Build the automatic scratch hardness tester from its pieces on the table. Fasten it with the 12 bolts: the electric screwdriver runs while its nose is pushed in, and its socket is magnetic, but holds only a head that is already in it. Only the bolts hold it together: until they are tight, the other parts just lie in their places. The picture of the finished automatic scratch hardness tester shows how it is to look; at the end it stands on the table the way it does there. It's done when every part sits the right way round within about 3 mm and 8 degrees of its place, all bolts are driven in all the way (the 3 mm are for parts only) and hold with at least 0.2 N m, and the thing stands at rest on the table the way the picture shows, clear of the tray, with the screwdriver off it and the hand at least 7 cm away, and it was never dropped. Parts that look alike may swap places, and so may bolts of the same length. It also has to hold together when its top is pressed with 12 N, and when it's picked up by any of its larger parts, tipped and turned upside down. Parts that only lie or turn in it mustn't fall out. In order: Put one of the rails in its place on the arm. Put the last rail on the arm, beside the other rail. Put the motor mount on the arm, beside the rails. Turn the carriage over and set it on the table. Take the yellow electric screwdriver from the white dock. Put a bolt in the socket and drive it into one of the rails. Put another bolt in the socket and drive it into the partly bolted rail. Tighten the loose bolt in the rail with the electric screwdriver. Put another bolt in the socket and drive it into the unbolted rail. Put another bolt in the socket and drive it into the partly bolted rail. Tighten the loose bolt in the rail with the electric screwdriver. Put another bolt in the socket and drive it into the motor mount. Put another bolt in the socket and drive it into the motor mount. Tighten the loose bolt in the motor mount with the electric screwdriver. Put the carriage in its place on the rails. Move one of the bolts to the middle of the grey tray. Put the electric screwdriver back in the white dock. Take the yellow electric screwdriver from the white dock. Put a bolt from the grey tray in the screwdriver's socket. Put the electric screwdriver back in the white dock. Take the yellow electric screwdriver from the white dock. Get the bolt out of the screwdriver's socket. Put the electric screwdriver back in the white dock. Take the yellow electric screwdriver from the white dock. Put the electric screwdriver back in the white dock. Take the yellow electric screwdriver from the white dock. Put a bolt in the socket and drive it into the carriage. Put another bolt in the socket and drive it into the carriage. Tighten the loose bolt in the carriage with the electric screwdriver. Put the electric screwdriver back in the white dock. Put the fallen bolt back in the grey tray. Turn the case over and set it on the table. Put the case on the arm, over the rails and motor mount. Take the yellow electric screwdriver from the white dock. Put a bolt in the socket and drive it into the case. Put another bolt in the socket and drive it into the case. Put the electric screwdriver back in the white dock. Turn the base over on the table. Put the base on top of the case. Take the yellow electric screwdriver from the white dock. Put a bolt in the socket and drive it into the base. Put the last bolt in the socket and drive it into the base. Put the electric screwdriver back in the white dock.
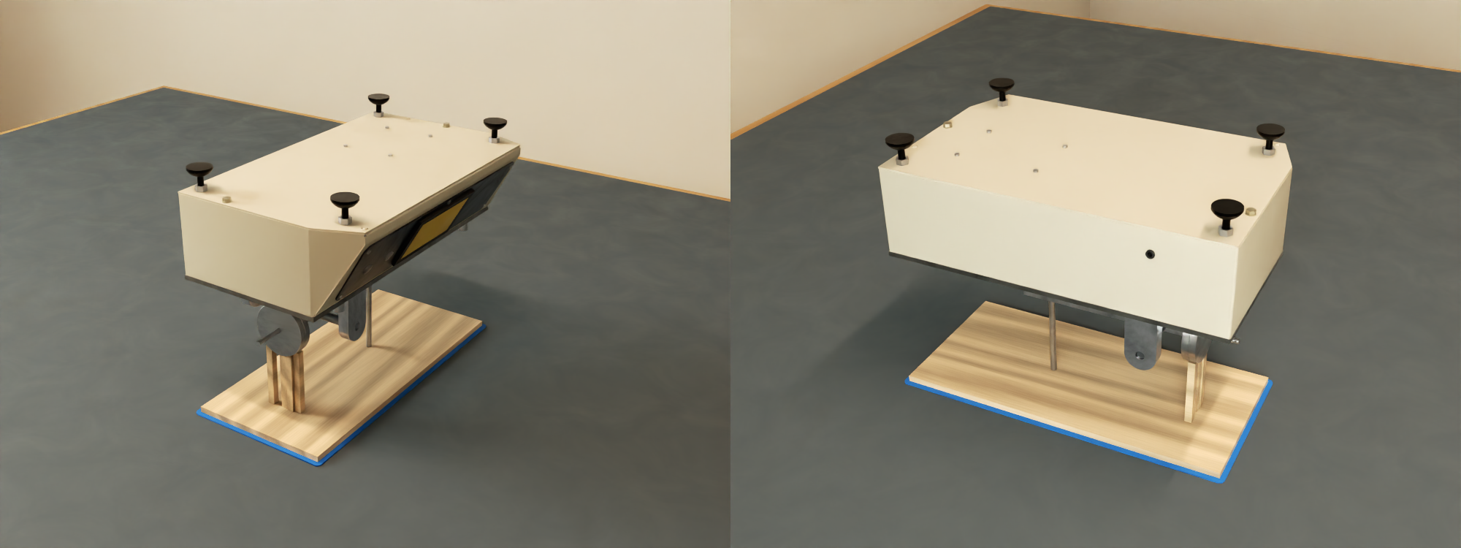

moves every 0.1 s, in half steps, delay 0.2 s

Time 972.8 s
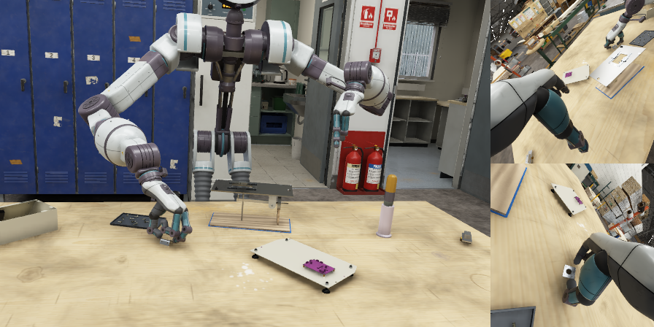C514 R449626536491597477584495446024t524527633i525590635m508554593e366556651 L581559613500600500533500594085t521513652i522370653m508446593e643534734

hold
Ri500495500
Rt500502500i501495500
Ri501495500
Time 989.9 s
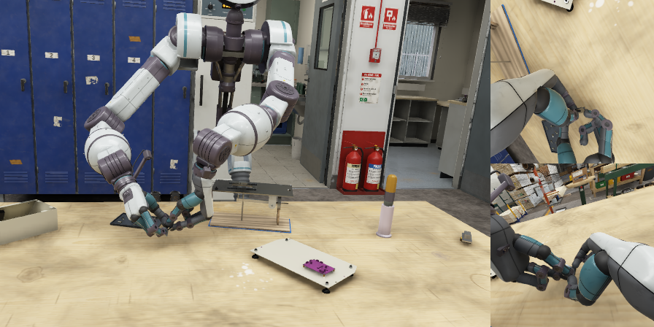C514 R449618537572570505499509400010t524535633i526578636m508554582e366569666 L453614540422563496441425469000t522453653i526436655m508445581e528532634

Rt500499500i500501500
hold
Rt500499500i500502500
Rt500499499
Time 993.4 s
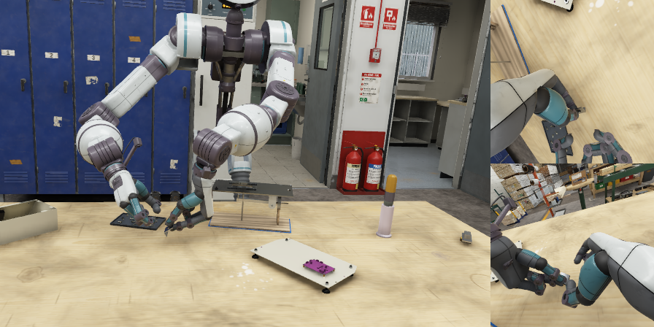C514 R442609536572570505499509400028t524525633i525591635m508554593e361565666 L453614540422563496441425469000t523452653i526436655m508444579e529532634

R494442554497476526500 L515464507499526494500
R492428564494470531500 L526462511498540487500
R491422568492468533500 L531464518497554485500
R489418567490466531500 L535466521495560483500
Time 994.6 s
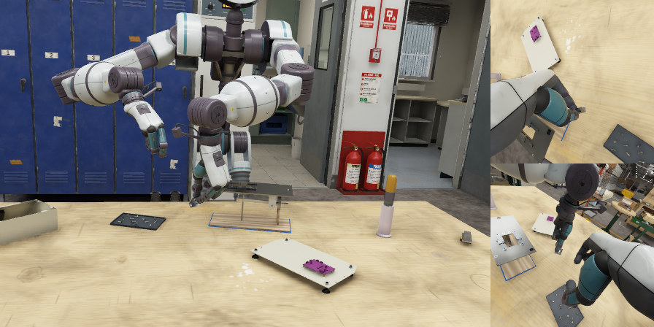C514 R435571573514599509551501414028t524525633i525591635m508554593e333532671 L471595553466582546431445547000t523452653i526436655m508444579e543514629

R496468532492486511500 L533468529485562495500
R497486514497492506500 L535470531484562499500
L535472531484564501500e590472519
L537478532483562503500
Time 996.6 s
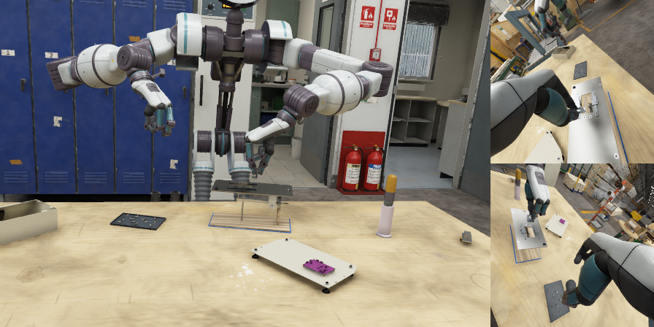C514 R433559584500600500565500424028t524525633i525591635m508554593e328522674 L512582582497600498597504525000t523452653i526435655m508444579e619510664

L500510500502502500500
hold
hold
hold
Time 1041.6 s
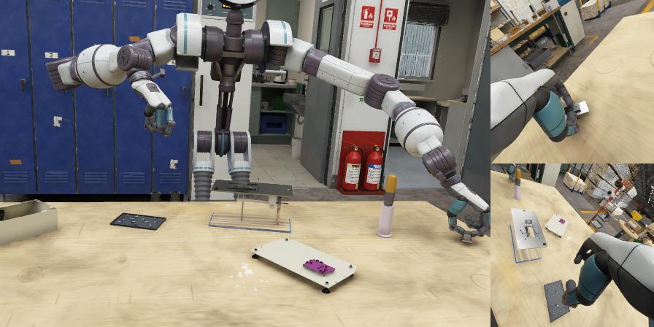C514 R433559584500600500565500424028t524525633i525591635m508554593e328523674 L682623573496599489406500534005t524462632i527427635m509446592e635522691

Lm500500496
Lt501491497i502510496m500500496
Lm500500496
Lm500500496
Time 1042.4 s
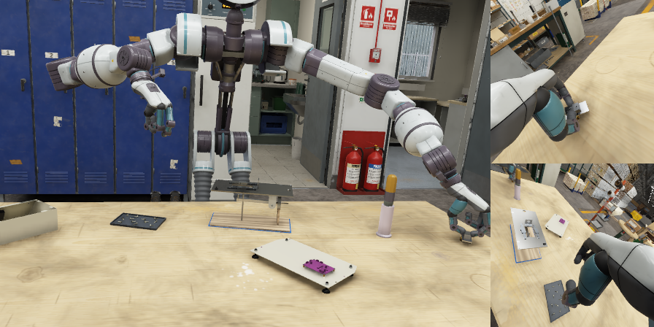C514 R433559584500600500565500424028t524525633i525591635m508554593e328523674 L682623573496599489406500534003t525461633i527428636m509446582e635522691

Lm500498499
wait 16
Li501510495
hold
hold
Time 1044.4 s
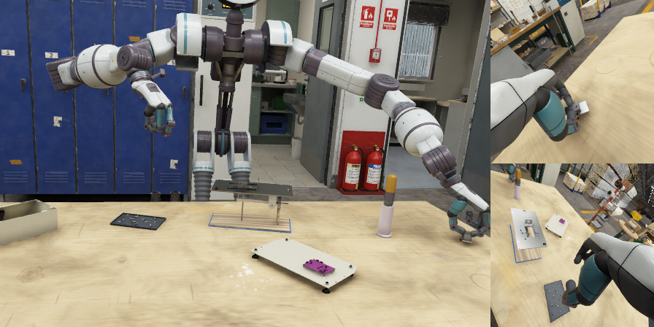C514 R433559584500600500565500424028t524525633i525591635m508554593e328523674 L682623573496599489406500534004t525461633i527428636m509444579e635522691

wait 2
Rt500502500i500498500 L500498500
R504500499500500498500t500505500i501495500 L500490500
R509498498 L498478502
R515496497499500496500t500504500i501495500 L487460502497500506500e517474518
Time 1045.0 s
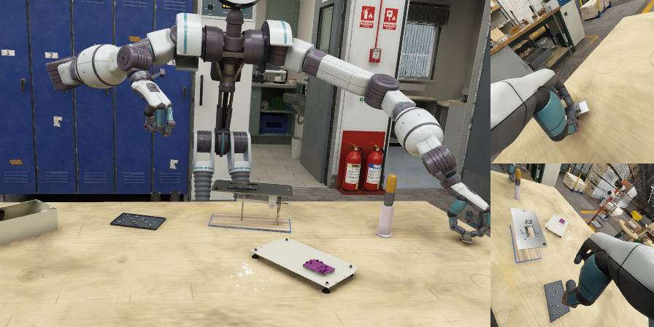C514 R433559584500600500565500424027t524525633i525591635m508554593e328523674 L682623573496599489406500534004t525461633i527428636m509444579e635522691

R523496498498502491500i500496500 L475444501496504511500
R529496497498502489500t499502500i500496500 L459432500492508519500
R535496497498502487500t500502500 L445428501491510525500t500491496
R542492494499502485500t500503500 L435424500488510528500
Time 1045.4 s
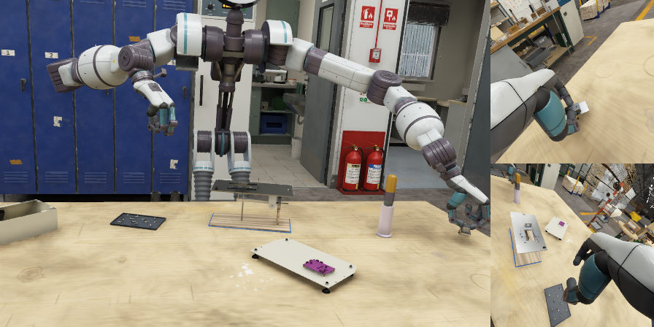C514 R436559583504600499565497424019t525530633i526585635m508554593e329524673 L679615573492599487406497535004t525461633i527428636m509444579e638517695

R546492493499502485500t500503500 L433422499490512531500i502510494e524466543
R546492493497502483500t500500499i500498500m500500499 L431424501490512533500
R546492493497502483500t500501499i500497499m500500496 L431420501489512535500
R546494493497502483500t500501499i500497499 L428422504489512535500t501491497
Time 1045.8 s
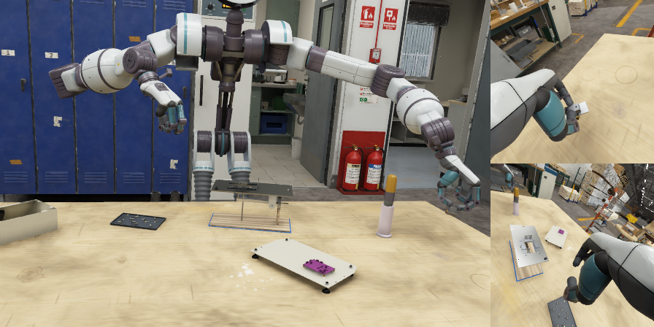C514 R445557582513599499563491423015t524533633i526583635m508554593e332529671 L665599573474595481411484542004t524460633i527428636m509444579e644510705

R548494493497502483500i500497500m500500496 L428420502489514535500
R548494493497504483500t500502500m500500496 L428422502492514533500
R548494493497504483500t500500501i500502501m500500504 L428424502494512533500e508482520
R548494493497502485500 L424432502493512535500
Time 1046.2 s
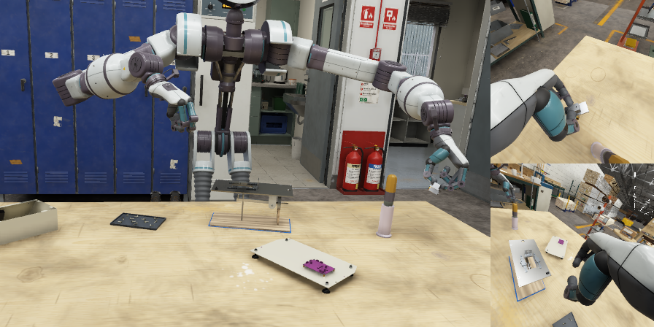C514 R456556580525597497560482422012t524534632i526579634m508554589e337536669 L649582573451584477420468551004t524460633i527428636m509444579e648506713

R548494493497502485500 L420440501492514539500
R548492493497502483500 L416452500492516541500
R549492491497502483500 L413460499492516543500
R551492491497502483500 L409466497493516546500e495518493
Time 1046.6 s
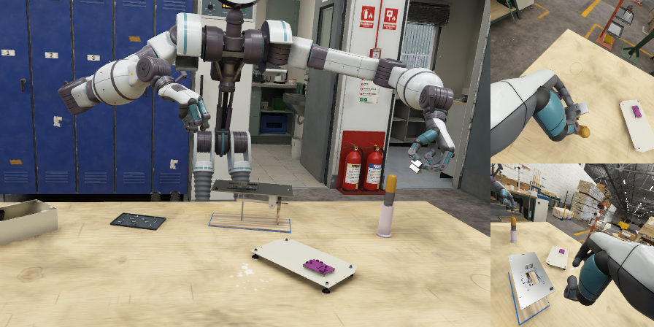C514 R467554579536593494556474421012t524535633i526581635m508554592e343543666 L632567573431568478435453560004t524460633i527428636m509444579e649504716

R550492493497504483500 L405470496493516546500
R548494495495504483500 L401474495495516546500
R548494495495502483500 L399480497497516548500
R550496495497502483500 L397480494497516548500
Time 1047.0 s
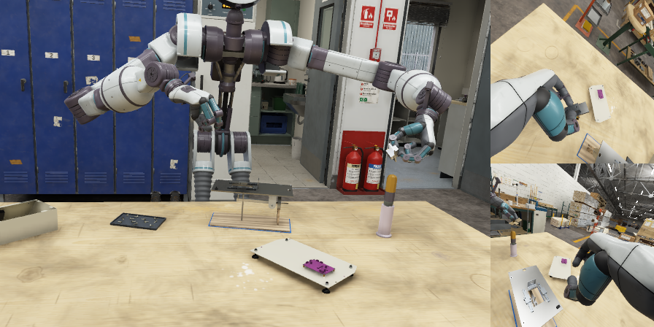C514 R478552577547588492551466421013t524535633i526581635m508554592e350551664 L612559573411543484459440569004t524460633i527428636m509444579e648508716

R548496493497502485500 L397482494497516548500e475550469
R547494491497504485500 L397482496499516549500
R547492491495504483500 L396480498501516549500
R548496495495502483500 L393486497503516547500
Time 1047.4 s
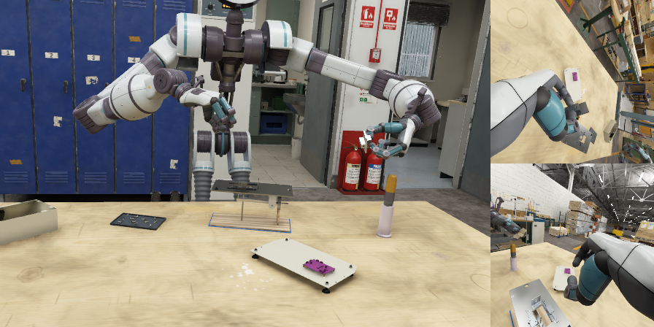C514 R488551576557582489545458421013t524535633i526581635m508554592e358559664 L590553573401511494488433573004t524460633i527428636m509444579e644517710

R546492493495502483500 L393482494503516547500e448598463
R546492493497504483500 L391480495503516545500e431618466
R548498493497504483500 L390486499505516546500e418628472
R550494493495502483500 L388478499505516548500e404626471
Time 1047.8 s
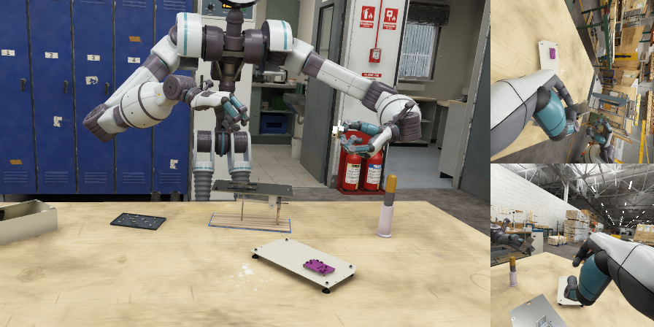C514 R499548574566574486538451422013t524535633i526581635m508554592e367567664 L568546572403478506520433572004t524460633i527428636m509444579e636532703

R548498495495502485500 L388486501507516546500e387626472
R542496494497502485500 L394492500510514545500e385614476
R536496495496502487500 L407502498509512538500e386598480
R531498496496502489500 L433530499507510528500
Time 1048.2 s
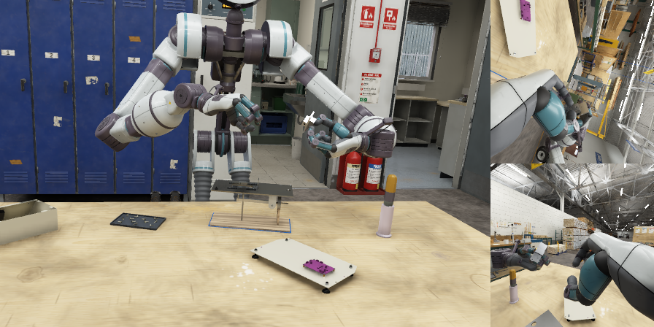C514 R509547572574565483531445422013t524535633i526581635m508554592e378575664 L545542573416447515548441565004t524460633i527428636m509444579e617558697

R525498497498502491500 L459546500502506519500
R519498498499502494500 L482548499
R513500498 L494542499502500502500
L500522498
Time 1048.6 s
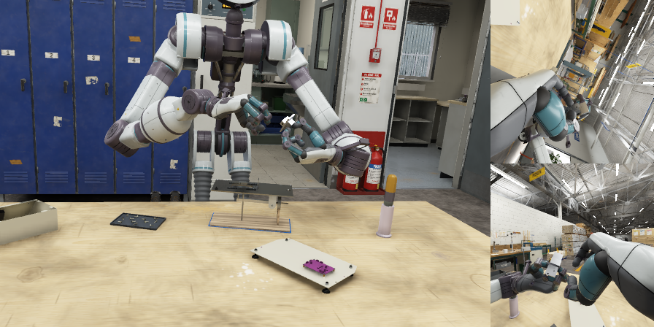C514 R516546571579559481525441423013t524535633i526581635m508554592e386580665 L531545572430430517564450558004t524460633i527428635m509444579e598573694

hold
R500500502
hold
hold
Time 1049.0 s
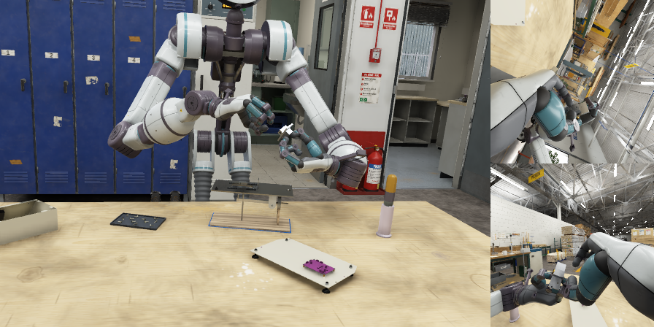C514 R518546571579558481524441423013t524535633i526581635m508554592e388581666 L531551572431429517565451558004t524460633i527428635m509444579e596575694

L500500500
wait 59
Lt502491497
hold
hold
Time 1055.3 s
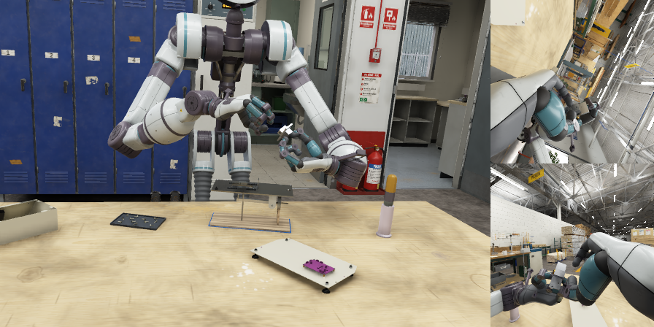C514 R518546571579558481524441423013t524535633i526581635m508554592e388581666 L530551572431429517565451558004t524460633i527428635m509444579e596575694

hold
Lt501491496
hold
hold
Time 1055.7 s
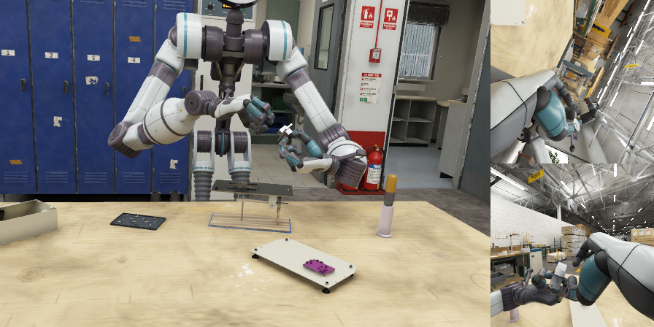C514 R518546571579558481524441423013t524535633i526581635m508554592e388581666 L530551572431429517565451558004t525460633i527428635m509444579e596575694

hold
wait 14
R504500501498502498500
R510502502
R521504506496502497500
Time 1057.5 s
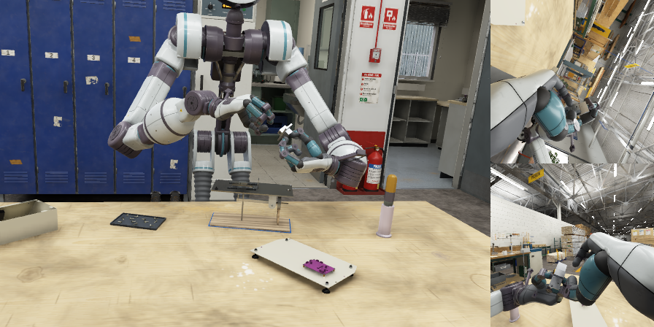C514 R518546571579558481524441423013t524535633i526581635m508554592e388581666 L530551572431429517565451558004t524460633i527428635m509444579e596575694

R531502508497504495500
R535506509497506495500
R533508506497506495500
R528508501
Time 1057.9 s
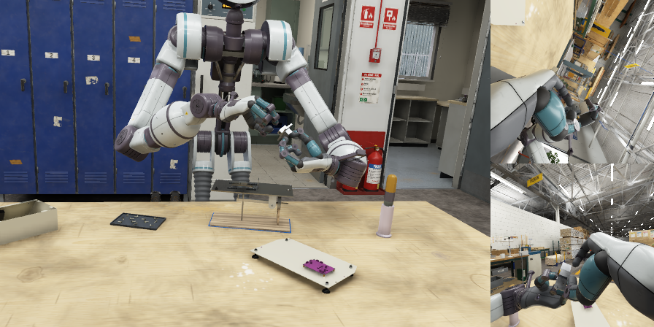C514 R523546572581555478521439424013t524535633i526581635m508554592e394585668 L530551572431429517565451558004t524460633i527428635m509444579e596575694

R521512496
R513510494
R507508497
R504504499
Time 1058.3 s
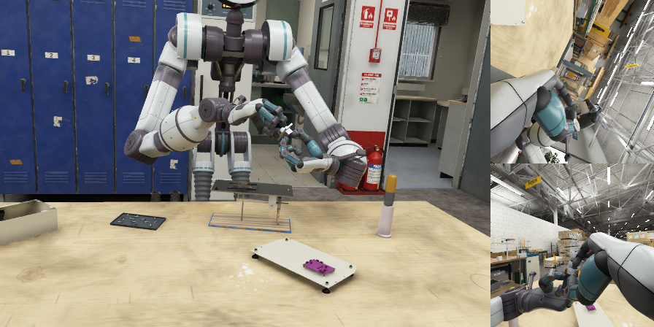C514 R528548572581553475518438424013t524535633i526581635m508554592e402589671 L530551572431429517565451558004t524460633i527428635m509444579e596575694

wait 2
Rt500502500i500498500
Rt500505500i500495500
hold
Ri501495500
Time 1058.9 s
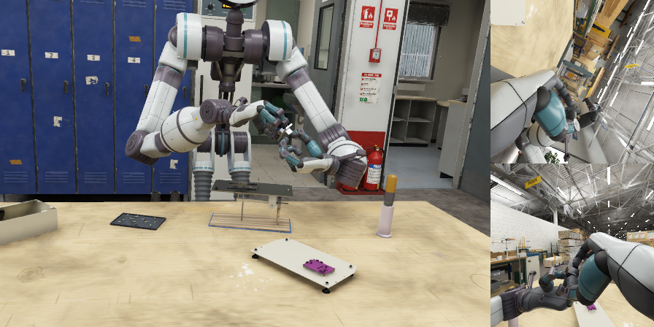C514 R529549572581553475518438424012t524535633i526581635m508554592e403590671 L530551572431429517565451558004t524460633i527428635m509444579e596575694

Ri501495500
Ri501495500 Lt500491496i502509495
Rt499496500i500495500
Rt500501499i500498499
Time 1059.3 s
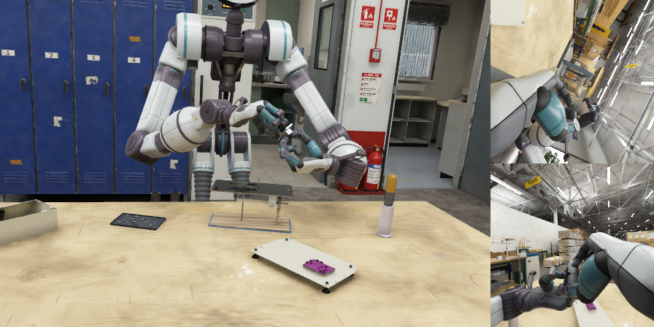C514 R529549572581553475518438424005t524539633i527575635m508554592e403590671 L530551572431429517565451558004t525460633i527428635m509444579e596575694

Rt501505497i501496497m500500497
Rt501510496i501494496m500499496
hold
Rt501509497i501491496m500500496
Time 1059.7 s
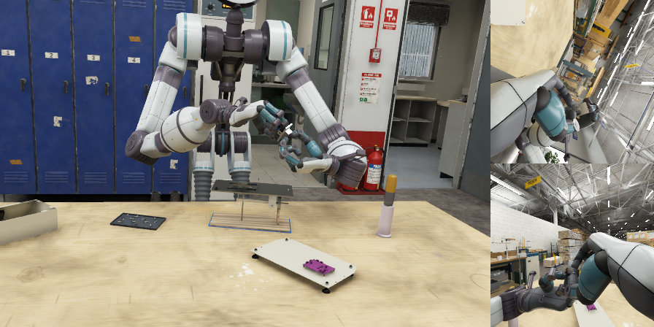C514 R529549572581553475518438424004t524539633i527572635m508554592e403590671 L530551572431429517565451558004t524460633i527428635m509444579e596575694

Rm500500496
Rm500500496
Rm500500496
Rm500500496
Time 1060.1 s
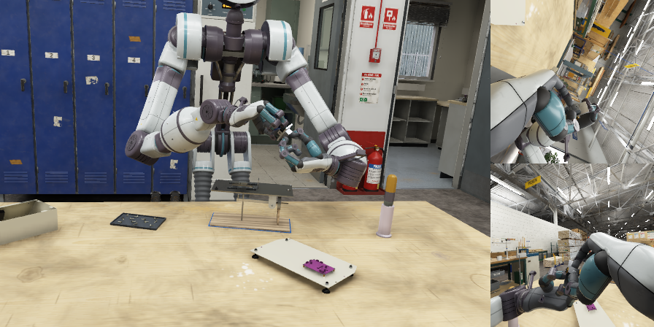C514 R529549571581553475518438424002t524541632i527573635m508554587e403590671 L530551572431429517565451558004t524460633i527428635m509444579e596575694

Rm500500496 Lt501494498i501506497
Rm500501497 Lt500499499i500502499
Rm500501498 Lt500501500i500499500
Rm500501498
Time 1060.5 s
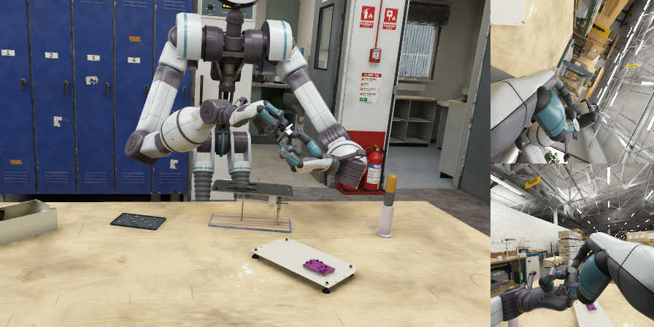C514 R529549571581553475518438424002t524541632i527573635m509554582e403590671 L530551572431429517565451558004t524460633i527428635m509444579e596575694

Rm500501498 Lt500501500i500499500
Lt500501500i500499500
Lt500504500i499496499
Lt501509502i499490499m500501505
Lt501511502i499487500m500500507
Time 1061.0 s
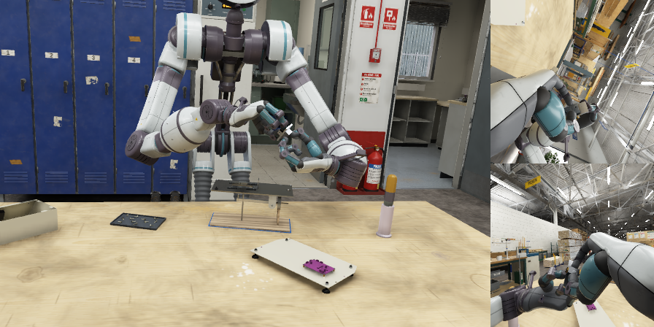C514 R529549572581553475518438424003t524541632i527573635m509555578e403590671 L530551572431429517565451558006t523462633i527426636m509444579e596575694

Lt501510501i499488500m500500507
Lt500508501i499491500m500500507
Lt500504499i499495500m500501506
Lt500501499m500501506
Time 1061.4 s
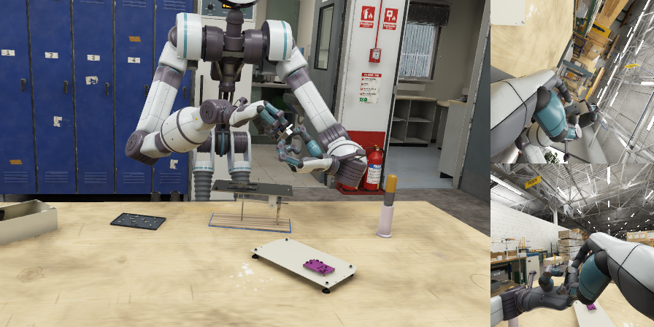C514 R529549572581553475518438424003t524541632i527573635m509556578e403590671 L530551572431429517565451558023t524473635i526414635m509445585e596575694

hold
L502502498t500499499
L509508496
L518518493
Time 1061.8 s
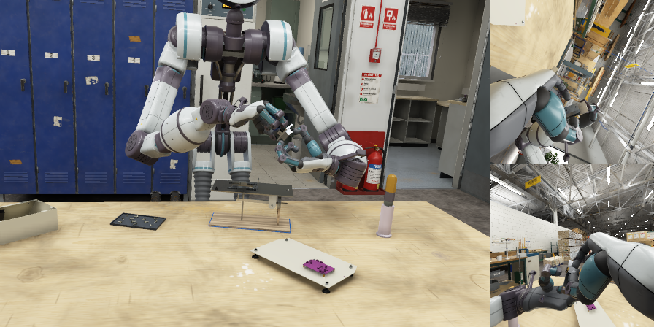C514 R529549572581553475518438424003t524541632i527573635m509556578e403590671 L530551572431429517565451558028t524476634i525409635m509446592e596575694

Rt501508498 L527526489
L531528488
L528524491
Rt501508497 L521518496
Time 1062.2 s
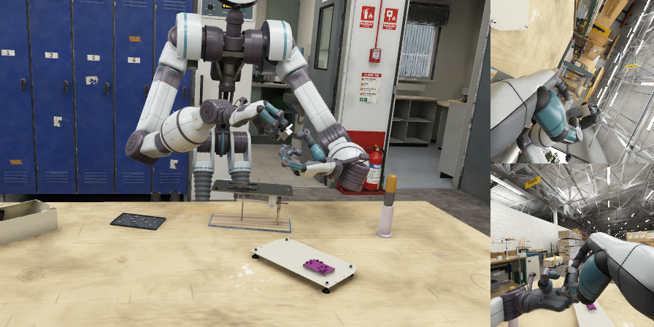C514 R529549572581553475518438424003t524541632i527573635m509556578e403590671 L534554571431429517565451558028t524475633i525409635m509446593e595575693

L511510498
hold
L500500500
hold
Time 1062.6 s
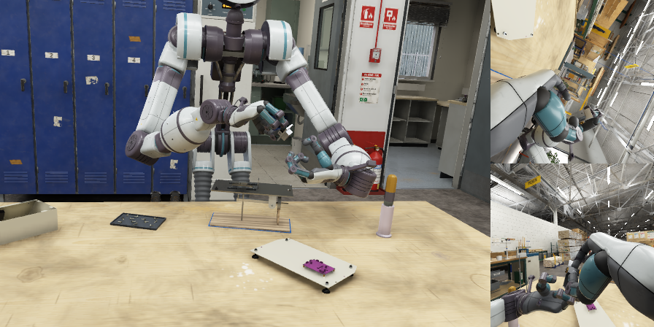C514 R529549572581553475518438424003t524541633i527573635m509556578e403590671 L538558569431429517565451558028t524475633i525409635m509446593e595574691

Ri502490495
hold
hold
hold
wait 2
